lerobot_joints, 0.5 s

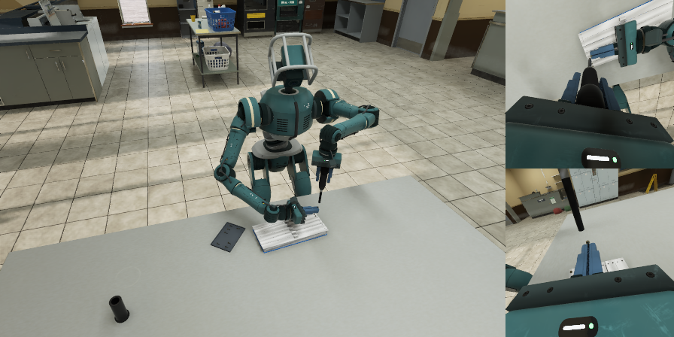R joints 43 33 -57 74 -42 57 -94, 500 -33 96, 0 99 -15, 100 0 0, 2. L joints 103 7 -91 72 -78 95 35, 494 -16 260, 0 0 -100, -50 -87 0, 35. Torso joints 356. Base. Camera 1366 -572 999, -79 23 -57, 28 96 0
{"right_j1.pos": 42.8, "right_j2.pos": 32.6, "right_j3.pos": -56.9, "right_j4.pos": 73.7, "right_j5.pos": -42.4, "right_j6.pos": 57.4, "right_j7.pos": -94.2, "right_grip.pos": 2, "left_j1.pos": 103.0, "left_j2.pos": 7.1, "left_j3.pos": -91.0, "left_j4.pos": 72.4, "left_j5.pos": -78.0, "left_j6.pos": 94.7, "left_j7.pos": 35.4, "left_grip.pos": 31, "t1.pos": 355.8, "forward.pos": 0.0, "left.pos": 0.0, "turn_left.pos": 0.0}

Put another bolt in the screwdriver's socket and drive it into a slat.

{"right_j1.pos": 42.8, "right_j2.pos": 32.5, "right_j3.pos": -57.0, "right_j4.pos": 73.9, "right_j5.pos": -42.6, "right_j6.pos": 57.1, "right_j7.pos": -93.9, "right_grip.pos": 0, "left_j1.pos": 102.8, "left_j2.pos": 6.7, "left_j3.pos": -91.0, "left_j4.pos": 72.0, "left_j5.pos": -78.1, "left_j6.pos": 94.5, "left_j7.pos": 35.4, "left_grip.pos": 0, "t1.pos": 355.9, "forward.pos": -0.1, "left.pos": -0.2, "turn_left.pos": 0.0}
